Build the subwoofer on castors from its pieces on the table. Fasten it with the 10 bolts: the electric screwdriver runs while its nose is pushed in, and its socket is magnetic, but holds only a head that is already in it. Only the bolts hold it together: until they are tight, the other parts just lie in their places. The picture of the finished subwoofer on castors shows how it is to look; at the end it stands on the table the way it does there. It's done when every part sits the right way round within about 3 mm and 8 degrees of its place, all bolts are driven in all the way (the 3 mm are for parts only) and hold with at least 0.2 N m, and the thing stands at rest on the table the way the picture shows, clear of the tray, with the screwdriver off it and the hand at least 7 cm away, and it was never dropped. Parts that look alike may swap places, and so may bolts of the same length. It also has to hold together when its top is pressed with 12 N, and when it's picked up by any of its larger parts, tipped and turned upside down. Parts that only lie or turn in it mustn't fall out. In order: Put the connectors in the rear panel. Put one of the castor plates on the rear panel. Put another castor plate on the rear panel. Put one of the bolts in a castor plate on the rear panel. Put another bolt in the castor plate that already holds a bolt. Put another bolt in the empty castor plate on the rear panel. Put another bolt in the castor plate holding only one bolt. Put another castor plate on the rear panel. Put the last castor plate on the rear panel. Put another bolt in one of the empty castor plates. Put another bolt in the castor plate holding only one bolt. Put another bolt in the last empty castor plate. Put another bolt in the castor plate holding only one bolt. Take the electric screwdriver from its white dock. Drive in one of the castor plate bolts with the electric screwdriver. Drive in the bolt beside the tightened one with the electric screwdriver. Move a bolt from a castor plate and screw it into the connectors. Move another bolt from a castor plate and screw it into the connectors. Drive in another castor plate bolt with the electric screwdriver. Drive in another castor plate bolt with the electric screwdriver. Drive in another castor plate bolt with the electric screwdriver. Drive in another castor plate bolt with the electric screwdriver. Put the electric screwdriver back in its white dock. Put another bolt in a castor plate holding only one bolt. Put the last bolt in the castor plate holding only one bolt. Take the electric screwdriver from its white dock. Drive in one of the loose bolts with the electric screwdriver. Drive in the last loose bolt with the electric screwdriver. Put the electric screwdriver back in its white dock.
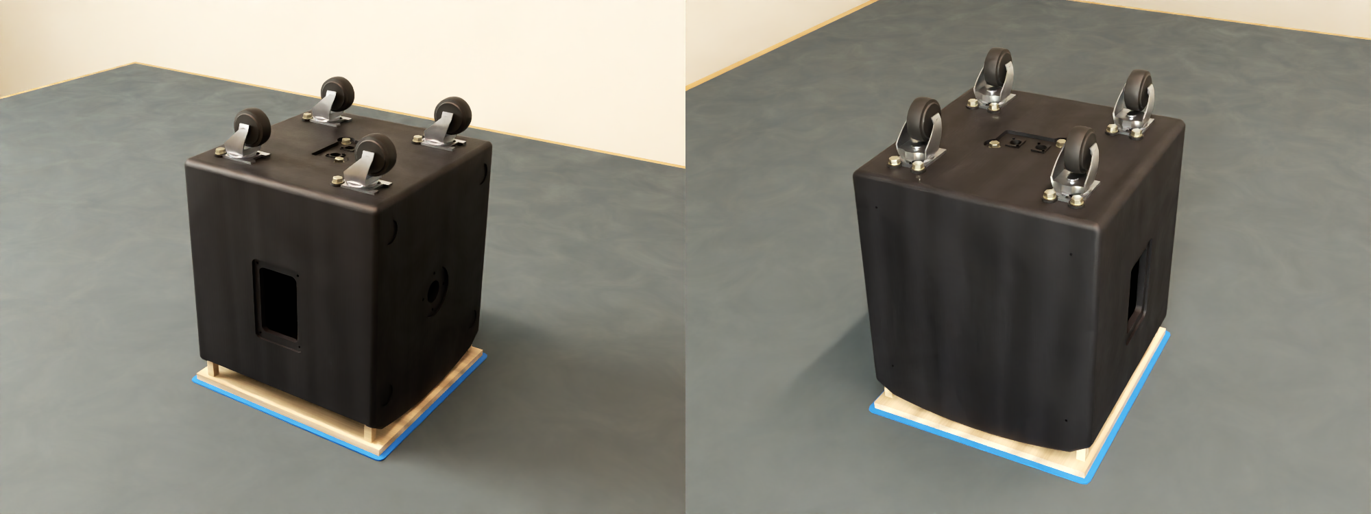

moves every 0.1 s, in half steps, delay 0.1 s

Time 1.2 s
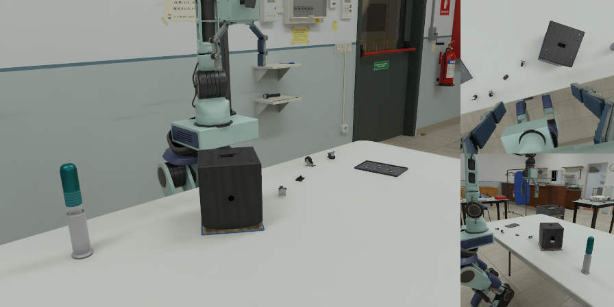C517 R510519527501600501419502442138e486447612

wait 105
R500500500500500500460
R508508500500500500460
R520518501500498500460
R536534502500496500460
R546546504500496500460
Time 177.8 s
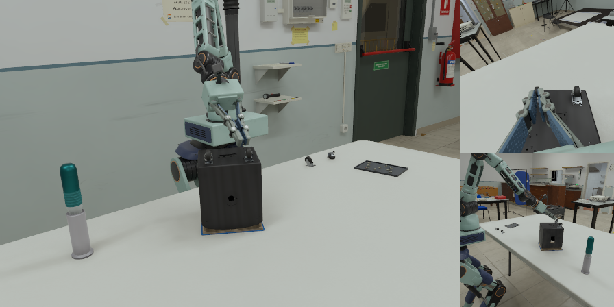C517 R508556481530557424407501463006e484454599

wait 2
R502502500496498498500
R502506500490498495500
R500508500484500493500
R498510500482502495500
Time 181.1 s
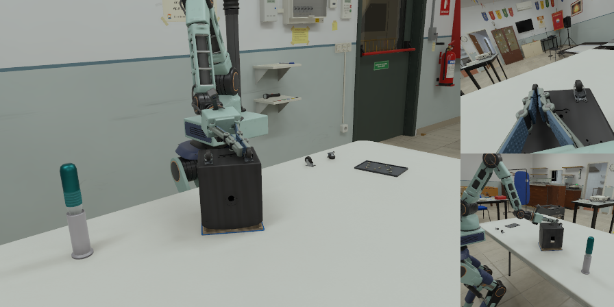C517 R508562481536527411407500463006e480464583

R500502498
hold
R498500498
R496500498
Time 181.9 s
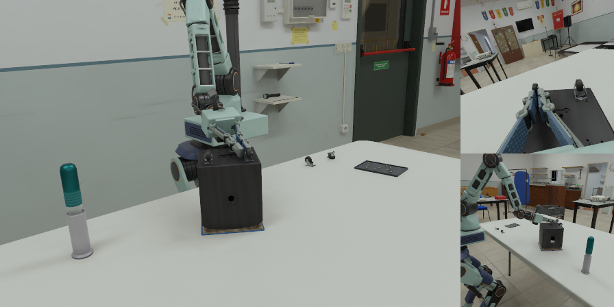C517 R508563481536527411407500463006e480464582

hold
R502500502
R502500500
hold
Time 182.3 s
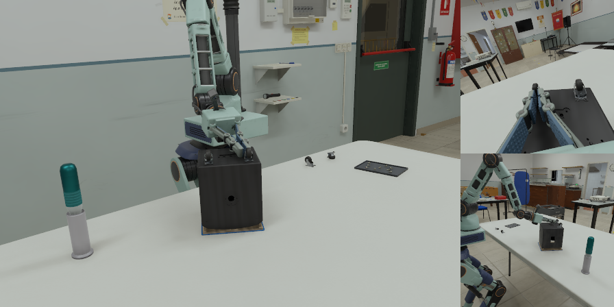C517 R508563481536527411407500463006e480464582

R500500498
R500502498
R500504500
R500504500
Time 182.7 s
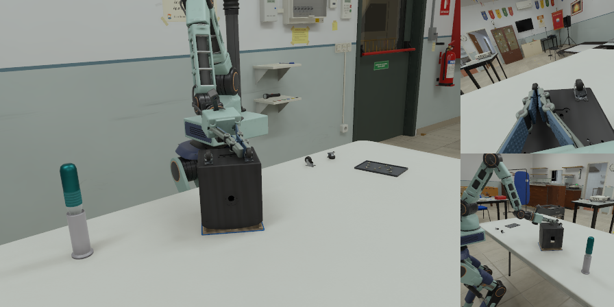C517 R508563480536527411407500463006e480464582

R500504500
hold
R500504500
R500506500
hold
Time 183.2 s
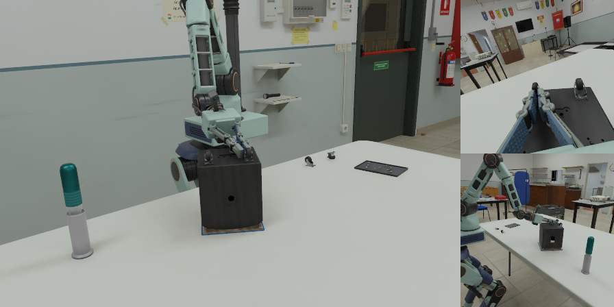C517 R508563481536527411407500463006e479465581

R500500500500500500500
hold
hold
hold
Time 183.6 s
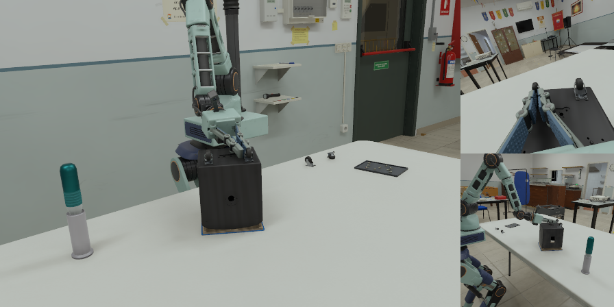C517 R508563481536526410407500463006e479465581

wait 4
R500500500502500500515
R500500500502500500504
hold
hold
hold
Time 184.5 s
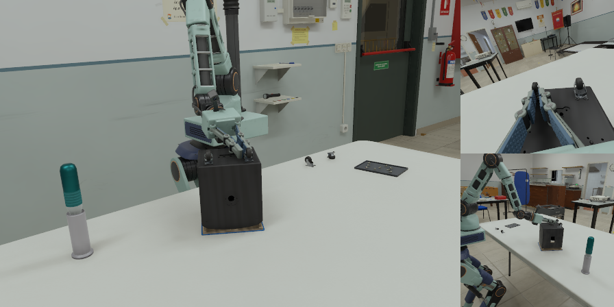C517 R508563481536527411407500463011e480465582

hold
hold
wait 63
R498496502
R494482508
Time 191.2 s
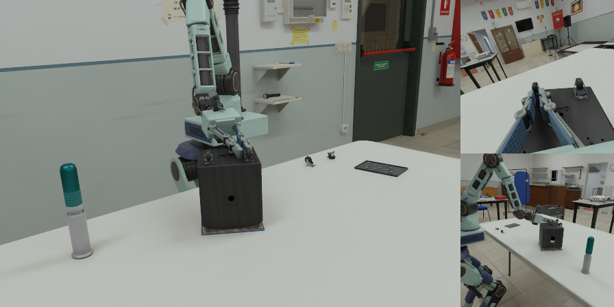C517 R508563481536527411407500463010e480464582

R501468518500504498500
R519460525504510494500
R543464528507516490500
R566474529509522486500
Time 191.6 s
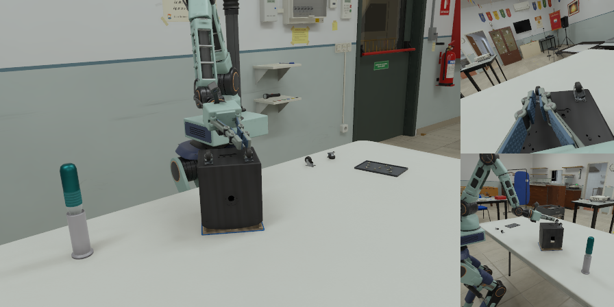C517 R510556485532528409405504468010e485458591

R580482530509526484500
R584486530511528483500
R584488530513528481500
R576492530513528481500
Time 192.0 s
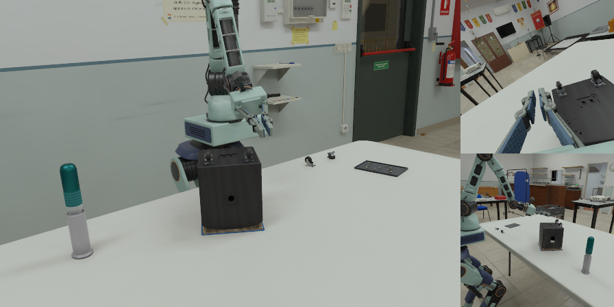C517 R527553492518532407402518487010e498454599

R570498532511530481500
R566504537513530481500
R560510539513530481500
R554512539513530479500
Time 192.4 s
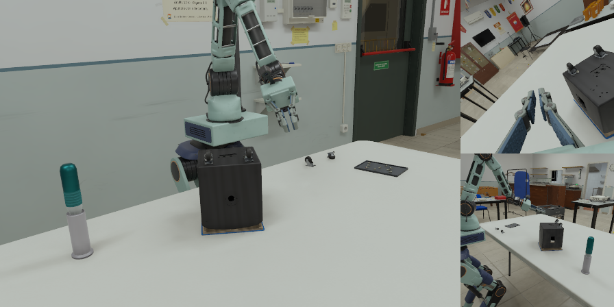C517 R542553499503539408406531510010e507453602

R554514541513530479500
R550514539513532479500
R548516540513532481500e527514479
R546516540513530481500
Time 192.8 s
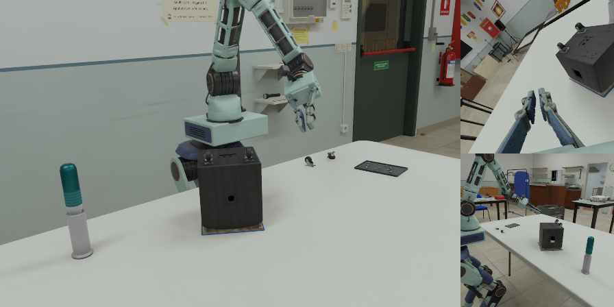C517 R553555509489548413417543535010e513455599

R544516540513530479500
R544516542513530479500
R544518542513530481500
R544518540513530481500
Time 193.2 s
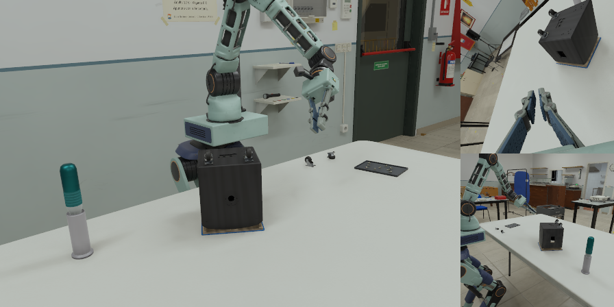C517 R563559518478559423434550557010e520459595

R542518538513530481500
R540518536511530479500
R538520536511528479500
R538522538513528481500
